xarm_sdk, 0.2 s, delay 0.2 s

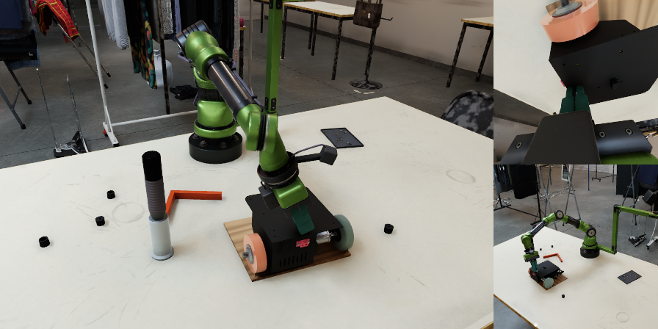R 544 -56 110, 9 41 -91, -97 25 1, 6. Camera 999 -427 557, -77 42 -49, 47 88 2
arm.set_servo_cartesian([544.4, -55.9, 110.2, 179.1, 25.0, -104.8])
arm.set_gripper_position(54)

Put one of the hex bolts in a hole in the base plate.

arm.set_servo_cartesian([544.2, -54.5, 111.2, 179.1, 25.0, -104.9])
arm.set_gripper_position(181)
